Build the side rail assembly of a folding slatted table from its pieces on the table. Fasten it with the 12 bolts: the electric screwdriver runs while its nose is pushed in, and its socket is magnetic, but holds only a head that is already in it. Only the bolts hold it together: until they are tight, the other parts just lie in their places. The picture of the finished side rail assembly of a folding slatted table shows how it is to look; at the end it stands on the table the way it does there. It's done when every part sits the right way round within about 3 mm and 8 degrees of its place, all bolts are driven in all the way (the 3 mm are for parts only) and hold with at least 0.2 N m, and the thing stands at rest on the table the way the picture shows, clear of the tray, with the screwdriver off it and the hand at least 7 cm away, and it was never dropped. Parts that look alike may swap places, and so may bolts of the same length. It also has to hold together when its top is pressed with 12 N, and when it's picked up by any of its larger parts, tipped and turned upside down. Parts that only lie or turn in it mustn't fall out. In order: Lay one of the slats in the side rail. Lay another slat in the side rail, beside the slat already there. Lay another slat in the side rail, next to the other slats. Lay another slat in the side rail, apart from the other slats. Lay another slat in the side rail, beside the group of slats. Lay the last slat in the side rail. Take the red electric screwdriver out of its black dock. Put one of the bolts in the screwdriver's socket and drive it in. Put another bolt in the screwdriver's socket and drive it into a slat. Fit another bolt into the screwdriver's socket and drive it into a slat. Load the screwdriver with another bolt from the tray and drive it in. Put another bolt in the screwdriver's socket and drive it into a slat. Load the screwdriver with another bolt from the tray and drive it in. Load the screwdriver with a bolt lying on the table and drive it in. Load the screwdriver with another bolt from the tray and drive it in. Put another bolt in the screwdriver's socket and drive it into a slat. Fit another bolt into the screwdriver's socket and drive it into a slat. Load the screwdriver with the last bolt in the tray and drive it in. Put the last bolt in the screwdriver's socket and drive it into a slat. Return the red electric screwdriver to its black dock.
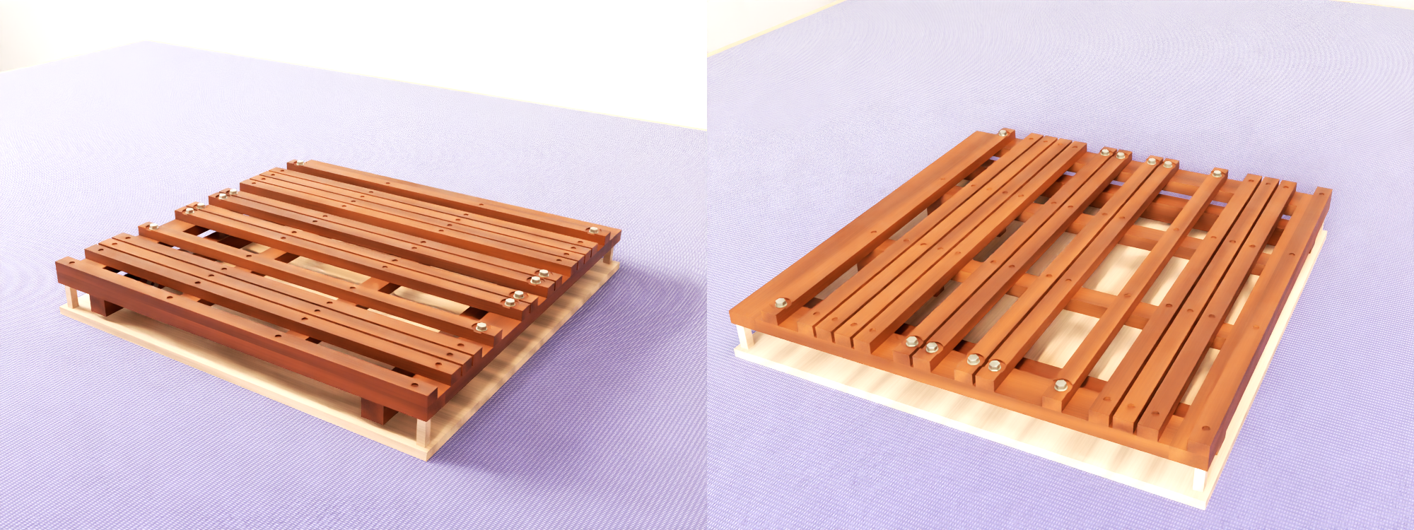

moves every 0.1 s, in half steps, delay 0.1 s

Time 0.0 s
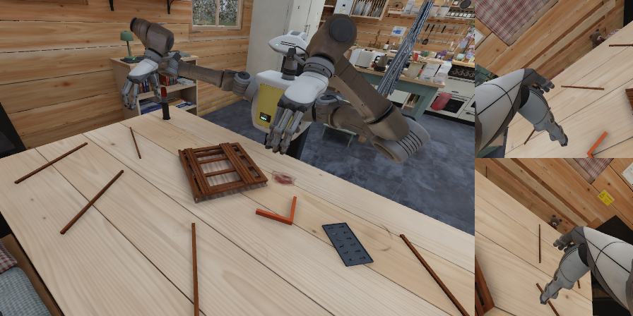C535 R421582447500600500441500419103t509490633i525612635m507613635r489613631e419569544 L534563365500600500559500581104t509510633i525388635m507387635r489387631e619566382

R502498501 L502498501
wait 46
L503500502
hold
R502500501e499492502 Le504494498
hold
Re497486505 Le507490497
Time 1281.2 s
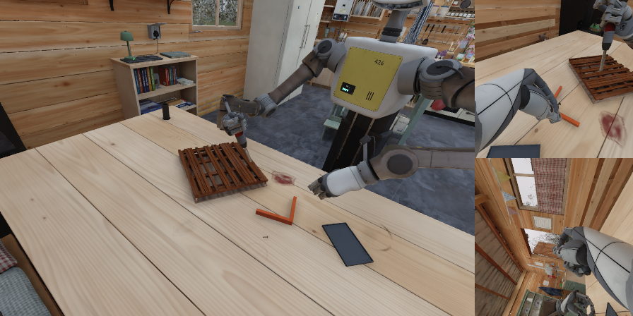C535 R518570405569446452447509415000t525584619i526583597m506537565r487533561e547605523 L573616377479581555587489549000t519456622i520444623m507452569r489453561e691549347

R529490417507502481500 L515512474515464509500
R530492418507502481500m500502496 L515512474515464509500
R529492420507502481500e504482442 L515512474514464511500
R527492420507502481500 L515512474514464511500
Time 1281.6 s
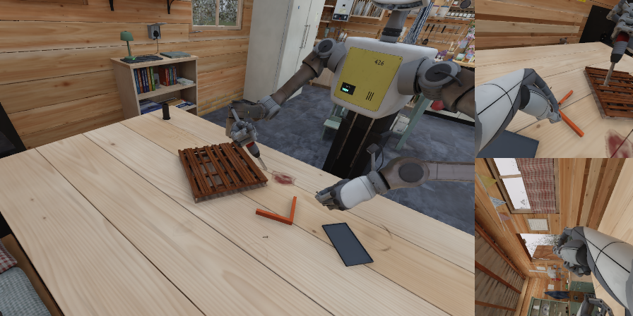C535 R523568387560438449449519416000t525584619i526583597m506537564r487533561e549603511 L576618371459573555572488569000t519456622i520444623m507452569r489453561e702560351

R527490420507502481500r500502496 L514512476514464511500
R532492419507500481500 L513512475514464511500
R534494420507500481500 L514512473514464511500
R537496422507502481500 L515510474513466513500
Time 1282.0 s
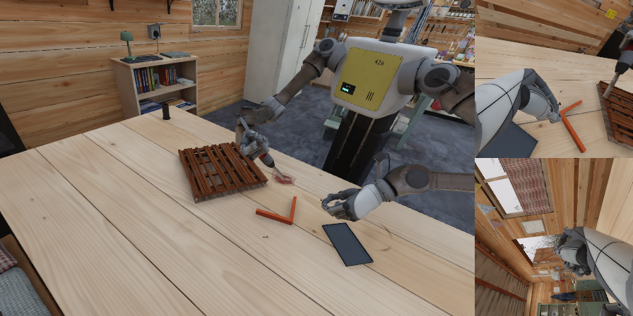C535 R528567372553433448452528417000t525584619i526583597m506537564r488533561e551600502 L578620366443565550555485582000t519456622i520444623m507452569r489453561e708570356

R541500427506502482500m500502496e522478441 L516510477513468513500
R547508437505502487500 L516510477513470513500
R547516453505502491500 L514510476512472512500e518558541
R547522477503500495500 L514508473508476510500
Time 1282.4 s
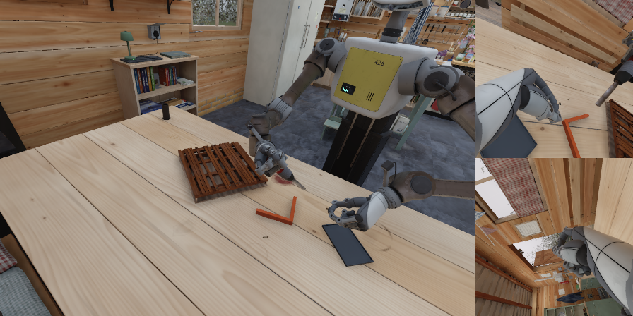C535 R538569356545429445455535418000t525584619i526583597m506537564r488533561e559597488 L581622359425553540535480591000t519456622i520444623m507452569r489453561e716586367

R543524495502500497500 L513504475507480509500
R529518506 L510500480505486508500
R516510508503500499500 L508498484502492504500
R509502505 L504498489
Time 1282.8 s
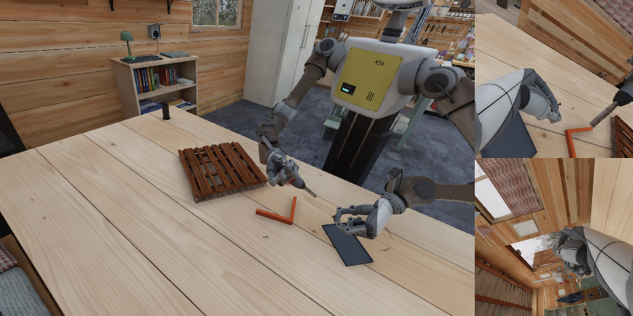C535 R544573356543429444455537418000t525584619i526583597m506537564r488533561e562600488 L583623354419548534527478594000t519455622i520444623m507452569r489453561e718591371

R507502504 L504496493500498500500
L503496495
R504500505 L504496498
hold
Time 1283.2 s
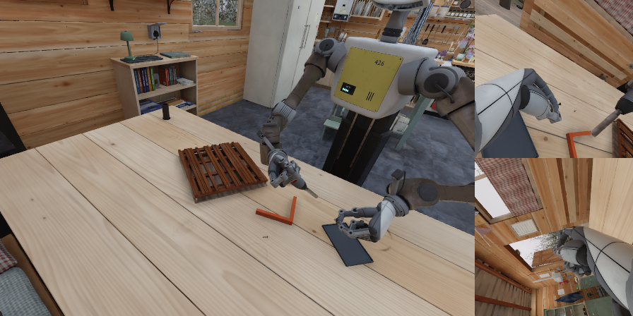C535 R545574356544429444456537418000t525584619i526583597m506537564r488533561e563601489 L584623351419548534526478594000t519455622i520444623m507452569r489453561e719591371

hold
L501498503
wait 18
L500496504t500496498
L497498512499500502500
L496498523
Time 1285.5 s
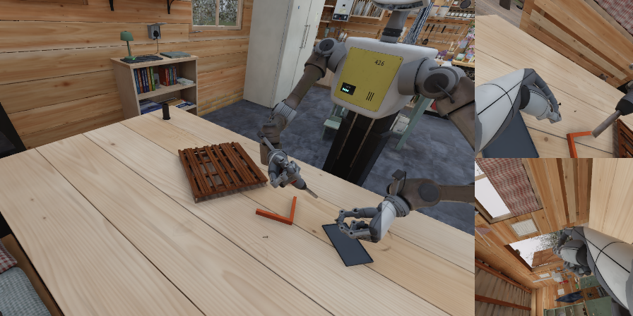C535 R545574356544429444456537418000t525584619i526583597m506537564r488533561e563601489 L583623351419548533526478594000t519455622i520444623m507452569r489453561e719592372

L495498532499500502500
L492496537e492516509
L490496543499502502500
L487496546498502503500
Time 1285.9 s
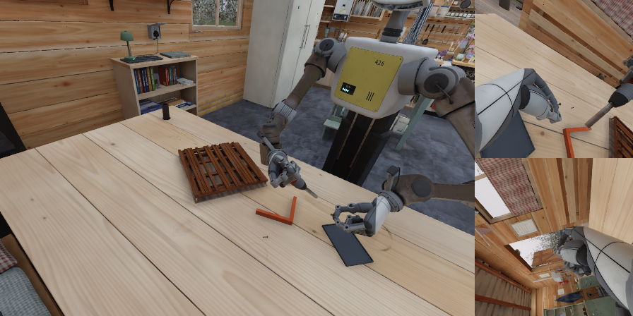C535 R545574356544429444456537418000t525584619i526583597m506537564r488533561e563601489 L582623358418547533526479594000t519455622i520444623m507452569r489453561e717595375

L487498546498502503500
L488496544498502503500
L489496542
L489496538499502502500e485518510
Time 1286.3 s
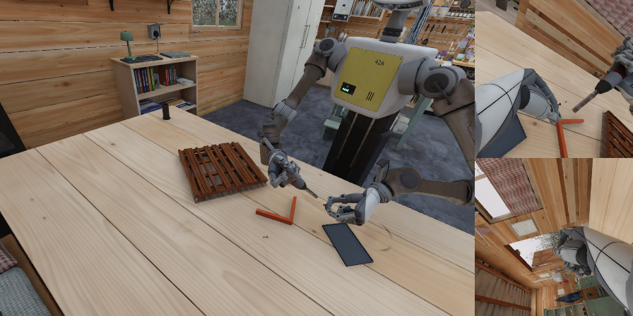C535 R545574356544429444456537418000t525584619i526583597m506537564r488533561e563601489 L579622367418546534528480594000t519455622i520444623m507452569r489453561e715602379

L491496530
L494496522
L497496512499500502500
L499498506
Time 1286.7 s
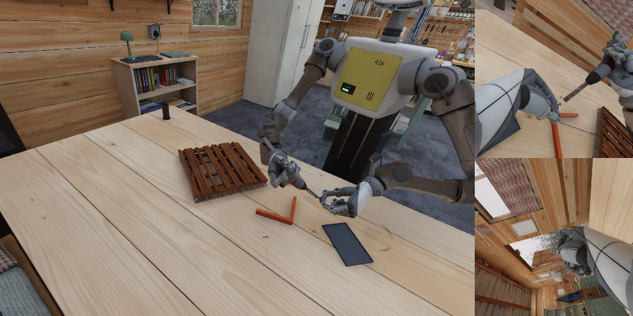C535 R545574356544429444456537418000t525584619i526583597m506537564r488533561e563601489 L577622372418545534528481594000t519455622i520444623m507452569r489453561e714604380

hold
L501498503
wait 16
Lt500494498i501505498
L497496501t500493497i501506496
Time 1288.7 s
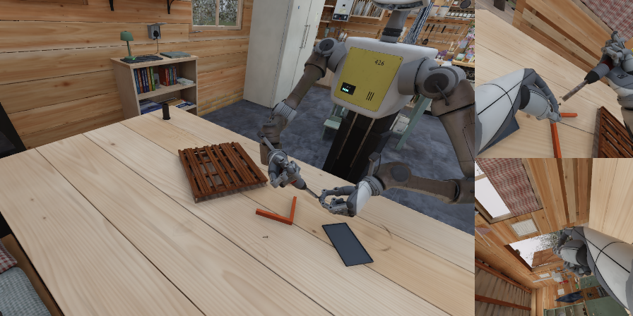C535 R545574356544429444456537418000t525584619i526583597m506537564r488533561e563601489 L577622372417545534529481594000t519455622i520444623m507452569r489453561e713605381

L496492500t500493497i501507496m500500499r500500499
L495492501t500492497
L495494501t500492497
L495494501t500492497
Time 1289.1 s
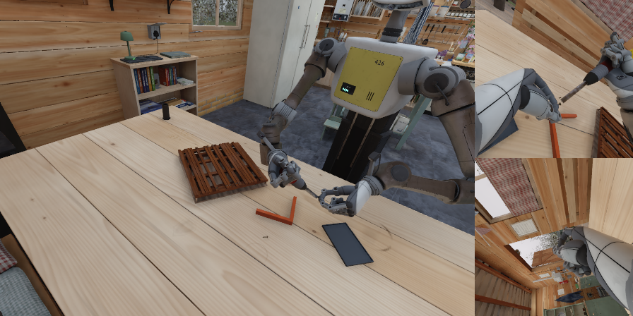C535 R545574356544429444456537418000t525584619i526583597m506537564r488533561e563601489 L576621372417545534529481594000t519455622i520444623m507452568r489453560e712604380

Lt500492497
L498494503t500492497
L499494502t500492496
Lt500492496
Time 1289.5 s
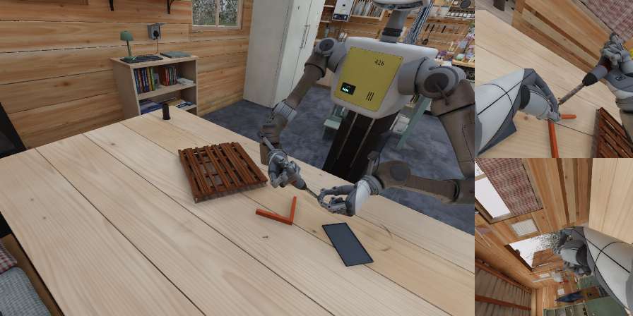C535 R545574356544429444456537418000t525584619i526583597m506537564r488533560e563601489 L575621372417545534528481594000t519455622i520444623m507452568r489453560e712604380

L498496499t500492496
Lt500492496
L498498499500500500500t500492497
L499498502503498499500t500492497
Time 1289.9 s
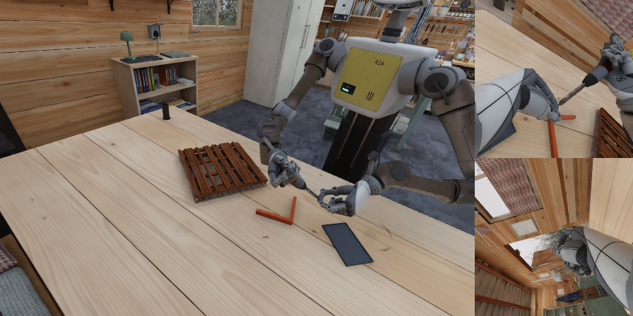C535 R545574356544430444456537418000t525584619i526583597m506537564r488533560e563601489 L575620371417545534529481594000t519455622i520444623m507452568r489453560e711604379

L501496503507494497500t500492496
L500496504510490494500t500492496e486498492
L500496504511488493500t500492496
L501496505512486491500t500492497
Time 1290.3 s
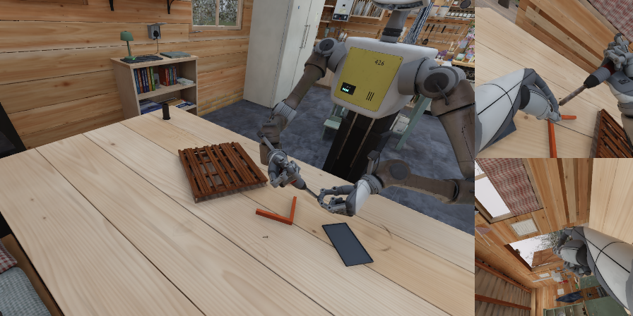C535 R545574356544430444456537418000t525584619i526583597m506537564r488533560e563601489 L575620371417545532523475594000t519455622i520444623m507452568r489453560e710604378

L501496505514486492500t500492497
L500496507513486494500t500492497
L500496507513488494500t500492497
L500496504516496496500t500492497
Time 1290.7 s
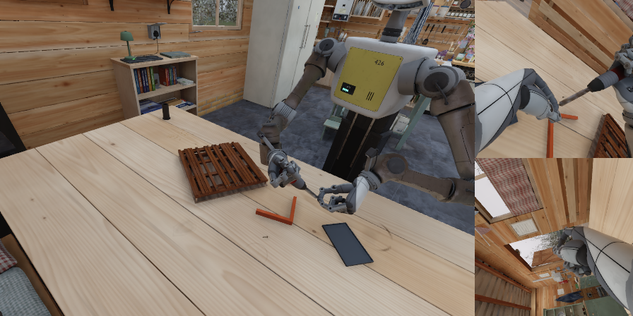C535 R545574356544430444456537418000t525584619i526583597m506537564r488533560e563601489 L575620372416546528512465593000t519455622i520444623m507452568r489453560e706606379

L499498502518504497500t500492497
L500498500516508500500t500492497
L501498498515510502500t500492497
L500498500514512504500t500492497
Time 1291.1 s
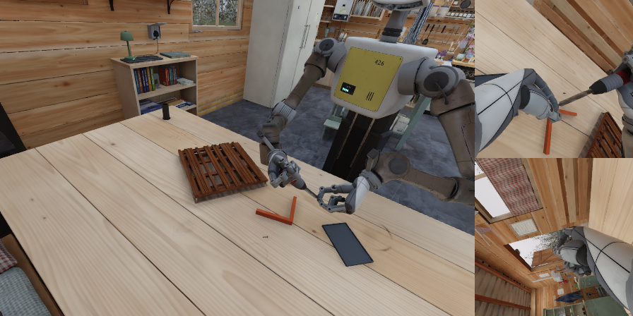C535 R545574356544430444456537418000t525584619i526583597m506537564r488533560e563601489 L575620372417543536514454588000t519455622i520444623m507452568r489453560e708602376

L500498500512512503500t500493497
L502498501512514503500t500493496
L500498500515514502500t500492496
L500500500515512502500t500492496e501462471
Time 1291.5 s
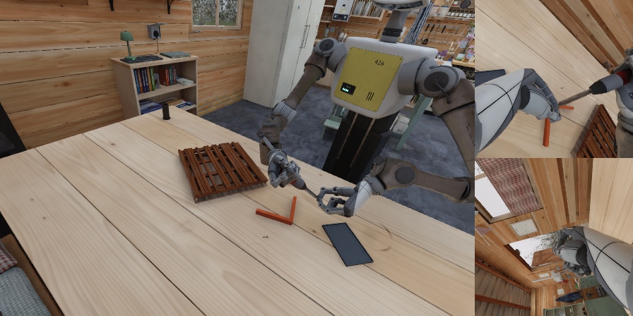C535 R545574356544430444456537418000t525584619i526583597m506537564r488533560e563601489 L575620372420537548524446581000t519455622i520444623m507452568r489453560e710596371

L500500500512512503500t500492496
L502500501512512503500t500492496
L500498500512512503500t500492496
L500498500514512504500t500492496
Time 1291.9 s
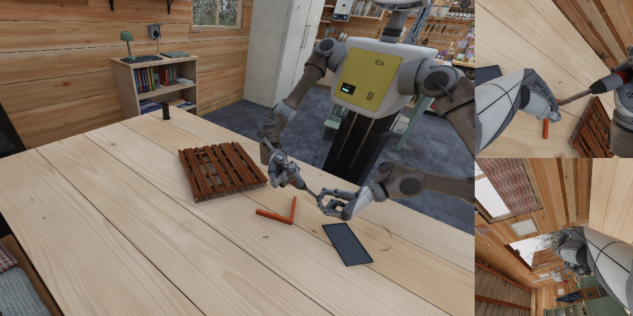C535 R545574356544430444456537418000t525584619i526583597m506537564r488533560e563601489 L575620372424529558532438572000t519455622i520444623m507452568r489453560e710589366

L500498500514514504500t500492496
L500500500513514501500t500492496
L499500502513512501500t500492497
L501498503512512503500t500492497
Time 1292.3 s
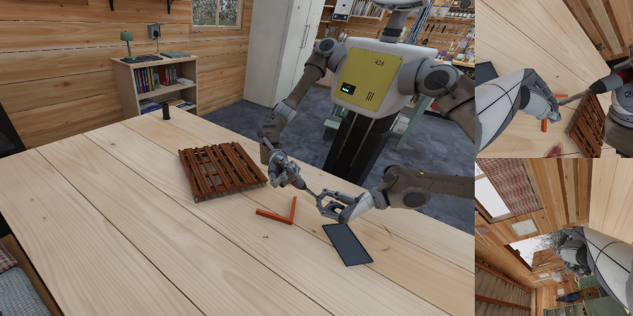C535 R545574356544430444456537418000t525584619i526583597m506537564r488533560e563601489 L575620372429522567539433563000t519455622i520444623m507452568r489453560e709582362

L502498501512512503500t500492496
L501500498513512501500t500492496e474448470
L500500500513512501500t500492496
Rm500503496 L498500499512512503500t500492496e473480486
